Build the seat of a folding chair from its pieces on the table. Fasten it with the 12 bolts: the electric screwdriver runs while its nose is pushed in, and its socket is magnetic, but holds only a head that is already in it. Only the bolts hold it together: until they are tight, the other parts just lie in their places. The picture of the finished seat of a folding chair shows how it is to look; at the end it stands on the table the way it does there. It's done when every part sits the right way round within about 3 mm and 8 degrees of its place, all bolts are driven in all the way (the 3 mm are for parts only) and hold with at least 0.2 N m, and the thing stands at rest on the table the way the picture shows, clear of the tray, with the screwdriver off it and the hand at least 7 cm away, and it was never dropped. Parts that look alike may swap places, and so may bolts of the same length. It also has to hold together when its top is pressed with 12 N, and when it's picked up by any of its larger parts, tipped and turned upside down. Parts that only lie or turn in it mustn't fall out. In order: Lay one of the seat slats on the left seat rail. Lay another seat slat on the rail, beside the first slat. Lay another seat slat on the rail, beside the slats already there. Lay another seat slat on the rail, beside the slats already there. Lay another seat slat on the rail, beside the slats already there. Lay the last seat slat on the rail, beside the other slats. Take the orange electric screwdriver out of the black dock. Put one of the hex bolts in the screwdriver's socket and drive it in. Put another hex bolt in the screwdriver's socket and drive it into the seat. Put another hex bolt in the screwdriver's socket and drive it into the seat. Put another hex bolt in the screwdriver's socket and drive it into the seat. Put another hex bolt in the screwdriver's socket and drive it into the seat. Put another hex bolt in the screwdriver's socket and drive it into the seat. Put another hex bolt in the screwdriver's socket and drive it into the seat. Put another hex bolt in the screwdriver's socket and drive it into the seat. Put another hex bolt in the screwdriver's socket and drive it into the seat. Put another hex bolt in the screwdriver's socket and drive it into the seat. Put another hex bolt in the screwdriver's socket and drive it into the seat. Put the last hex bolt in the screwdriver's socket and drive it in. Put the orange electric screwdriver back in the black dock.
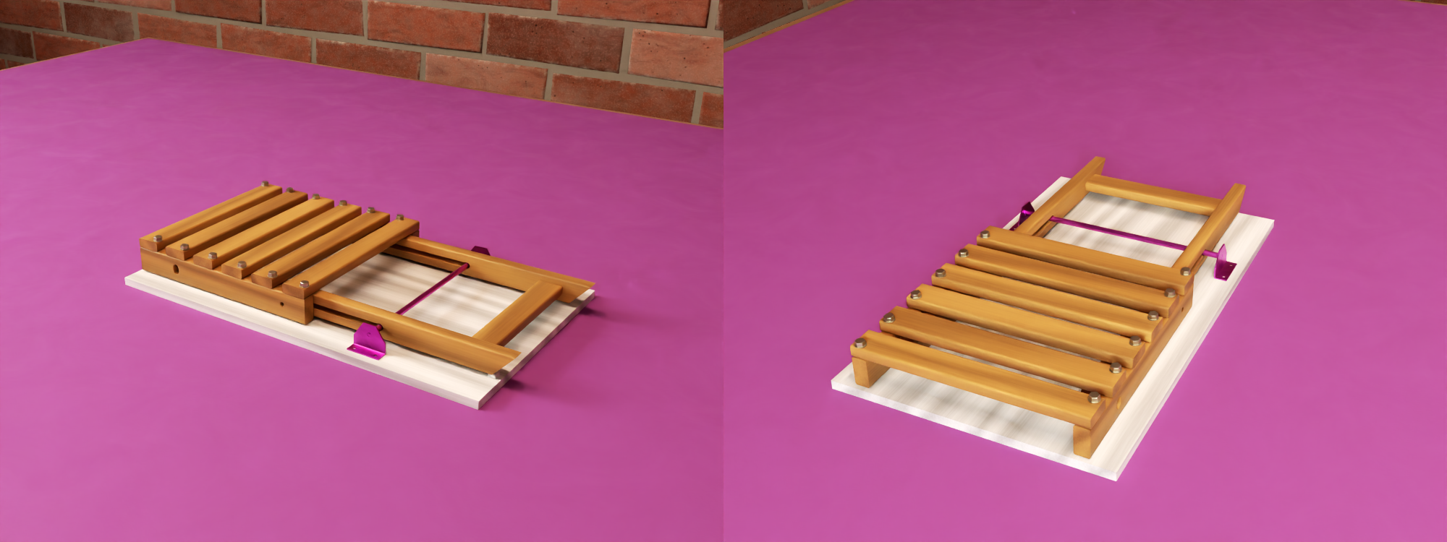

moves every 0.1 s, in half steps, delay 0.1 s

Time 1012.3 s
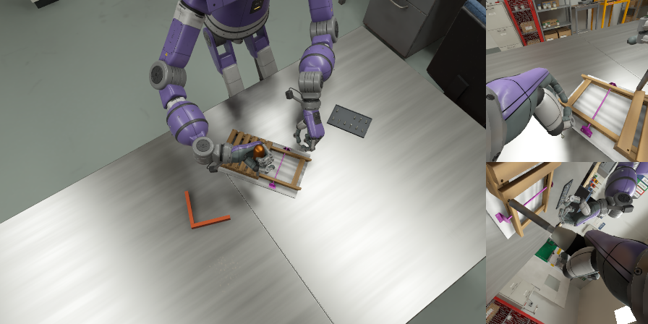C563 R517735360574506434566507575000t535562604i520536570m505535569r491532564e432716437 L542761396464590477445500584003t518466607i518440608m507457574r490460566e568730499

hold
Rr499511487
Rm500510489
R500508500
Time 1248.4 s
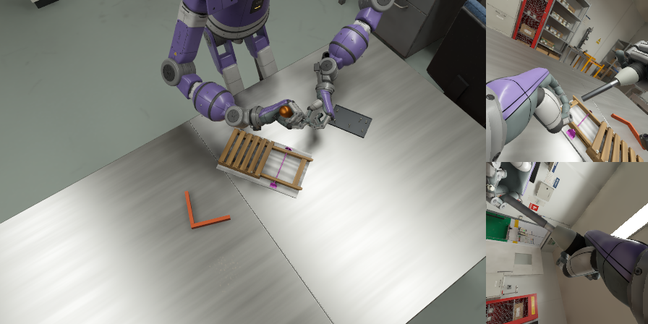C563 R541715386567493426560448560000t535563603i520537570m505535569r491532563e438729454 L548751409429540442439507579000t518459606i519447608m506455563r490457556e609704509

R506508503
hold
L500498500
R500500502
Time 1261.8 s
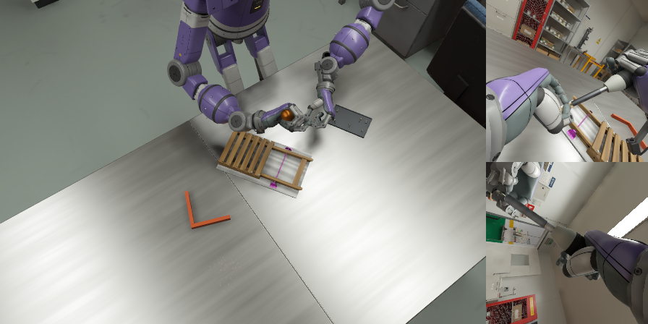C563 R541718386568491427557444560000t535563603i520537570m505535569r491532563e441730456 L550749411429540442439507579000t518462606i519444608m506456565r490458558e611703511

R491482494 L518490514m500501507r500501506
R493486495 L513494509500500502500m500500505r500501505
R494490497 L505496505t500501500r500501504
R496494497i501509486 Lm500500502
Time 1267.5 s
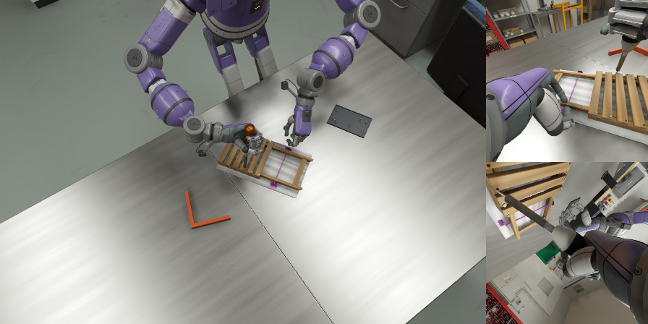C563 R509731375575495434564529571000t535563603i520536570m505536569r491532563e414706446 L531762404459591490477500597003t517466606i518440608m507457574r490460566e594707489

R502502502
hold
hold
R497498493505500497500
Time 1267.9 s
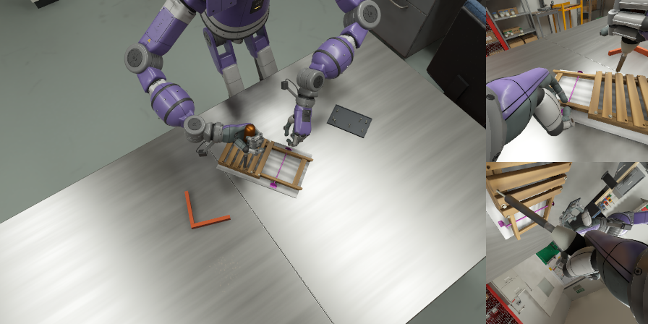C563 R509731375575495434564529571000t535563603i520536570m505536569r491532563e414706446 L531762404459590490477500597003t517466606i518440608m507457574r490460566e594707489

R493496482513500494500
R489496473522500492500
R487500471524500492500
R487502471524500492500i501509487
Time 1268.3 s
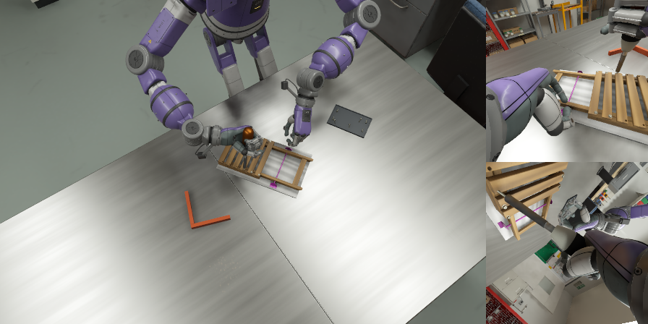C563 R507731371575499434565519573000t535563603i520536570m505536569r491532563e416707443 L531762404459591490477500597003t517466606i518440608m507457574r490460566e594707489

R490502470522500492500
R492502476518500493500m500509487
R494502487
R499502496
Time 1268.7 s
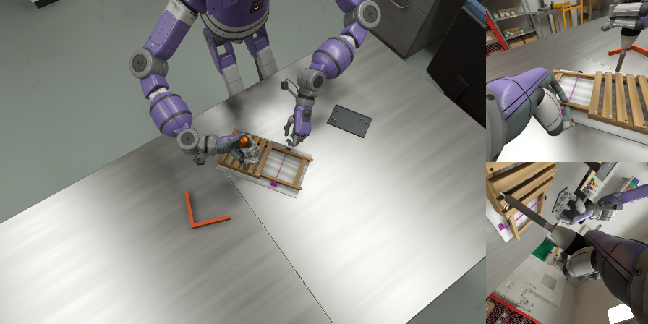C563 R505732366575504434566505575000t535563603i520537570m505535569r491532563e419708440 L531762403459591490477500597003t517466606i518440608m507457574r490460566e594707489

hold
R502502500
R500502502
R500502502
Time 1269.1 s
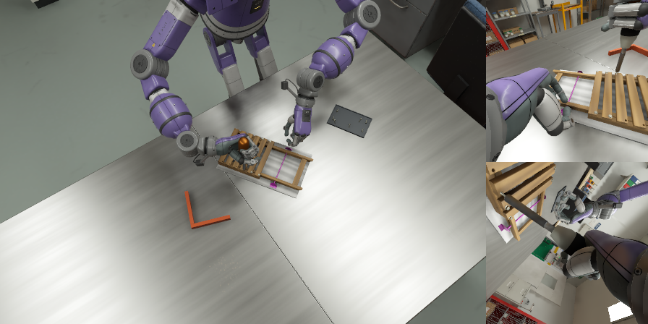C563 R505733366575504434566505575000t535563603i520537570m506535569r491532563e419708440 L531762404459591490477500597003t517466606i518440608m507457574r490460566e594707489

R500502500
hold
hold
R500500500
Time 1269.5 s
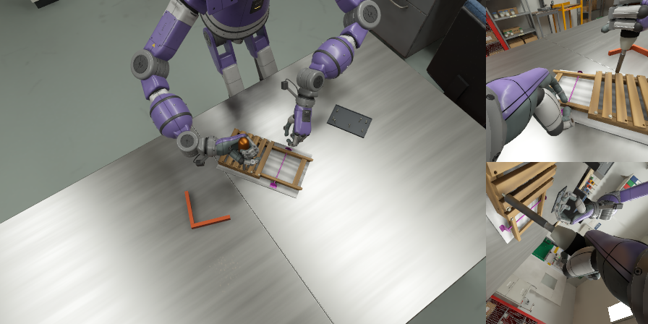C563 R505733366575504434566505575000t535563603i520537570m506535569r491532563e419708440 L531762404459590490477500597003t517466606i518440608m507457574r490460566e594707489

hold
hold
Re498494498
hold
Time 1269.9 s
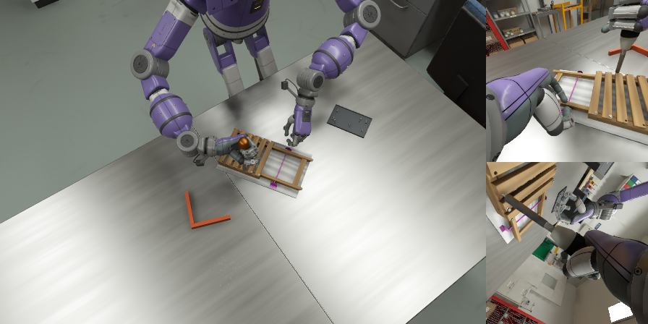C563 R505733366575504434566505575000t535563603i520537570m506535569r491532563e419708440 L531762404459591490477500597003t517466606i518440608m507457574r490460566e594707489

Rr499512491
hold
hold
Ri501509486
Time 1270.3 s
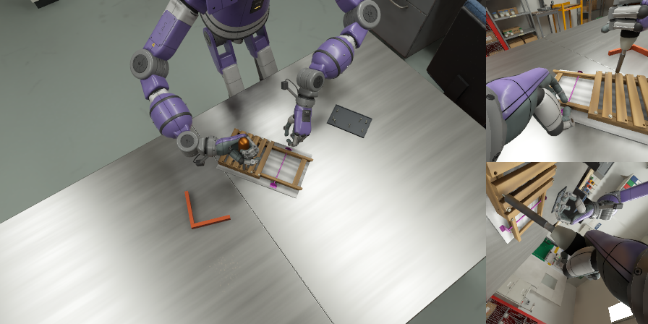C563 R505733366575504434566505575000t535563603i520537570m506535569r491532563e419707440 L531762404459590490477500597003t517466606i518440608m507457574r490460566e594707489

hold
hold
Rm500510488
hold
hold
hold
hold
Rr499512490
hold
hold
hold
hold
hold
hold
hold
hold
hold
Rm500509487
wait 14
R500502500
R500506500498500500500
R500508500
R500510500498500498500
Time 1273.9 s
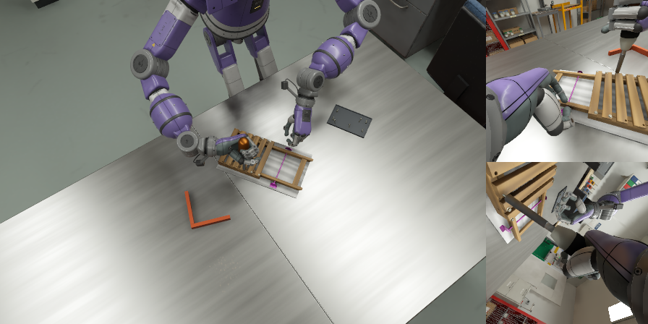C563 R505734366575503434566505575000t535563603i520537570m506535569r491532563e419708440 L531762404459590490477500597003t517466606i518440608m507457574r490460566e594707489

Ri502509486
R500506500496500497500
R500506500
R500508500
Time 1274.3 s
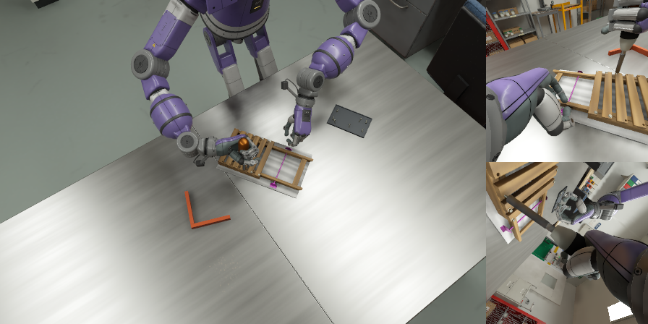C563 R505734366575503434566505575000t535563603i520536570m506535569r491532563e419708440 L531762404459590490477500597003t517466606i518440608m507457574r490460566e594707489

hold
hold
R500508500
Rm499510488
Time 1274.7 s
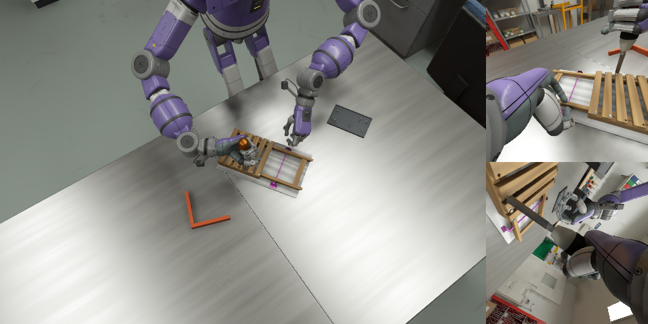C563 R505734366575503434566505575000t535563603i520536570m506535569r491532563e419708440 L531762404459590490477500597003t517466606i518440608m507457574r490460566e594707489

hold
hold
R500508500
hold
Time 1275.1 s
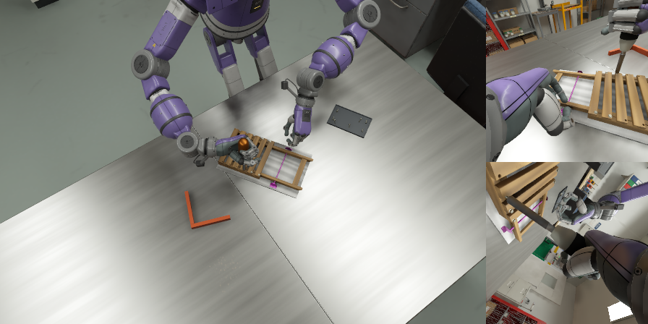C563 R505734366575503434566505575000t535563603i520536570m505536569r491532563e419708440 L531762404459590490477500597003t517466606i518440608m507457574r490460566e594707489

hold
hold
R502508500i501509486m500509487
hold
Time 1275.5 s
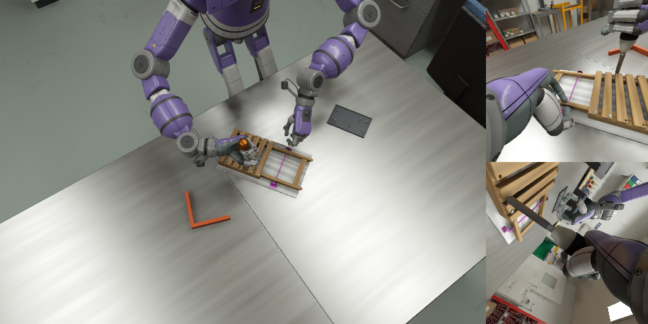C563 R505734366575503434566505575000t535563603i520536570m505536569r491532563e419708440 L531762404459590490477500597003t517466606i518440608m507457574r490460566e594707489

R500508500
hold
hold
R500508500
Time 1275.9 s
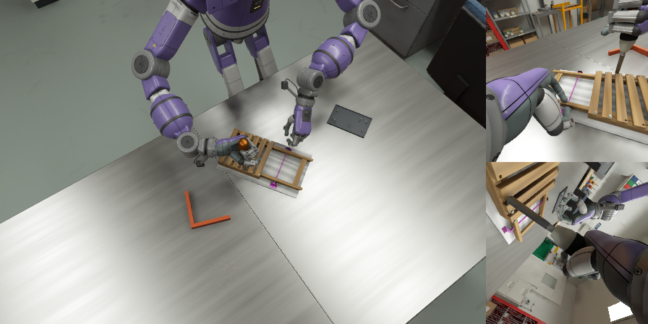C563 R505735366575503434566505575000t535563603i520536570m505535569r491532563e419708440 L531762404459590490477500597003t517466606i518440608m507457574r490460566e594707489

hold
hold
hold
Rm501510488
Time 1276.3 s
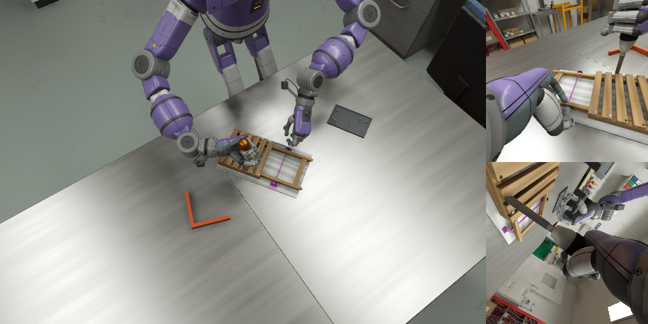C563 R505735366575503434566505575000t535563603i520536570m505535569r491532563e419708440 L531762404459590490477500597003t517466606i518440608m507457574r490460566e594707489

R500508500
hold
hold
hold
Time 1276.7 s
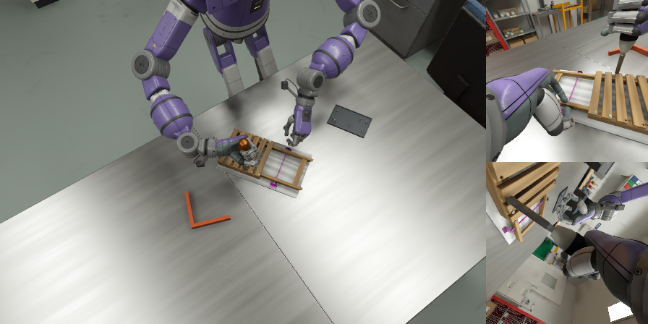C563 R505735366575503434566505575000t535563603i520537570m506536569r491532563e420709440 L531762404459590490477500597003t517466606i518440608m507457574r490460566e594707489

R500508500
Rm500509487
hold
R500508500
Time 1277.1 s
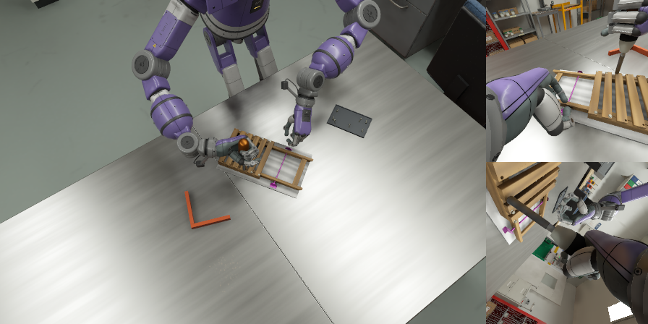C563 R505735366575503434566505575000t535563603i520536570m506535569r491532563e420709440 L531762404459590490477500597003t517466606i518440608m507457574r490460566e594707489

hold
hold
R500508500
Rm499510487
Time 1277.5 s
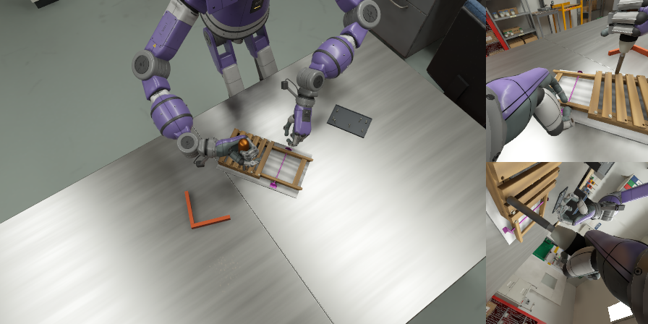C563 R505735366575503434566505575000t535563603i520536570m506535569r491532563e420709440 L531762404459590490477500597003t517466606i518440608m507457574r490460566e594707489

hold
R500508500
hold
hold
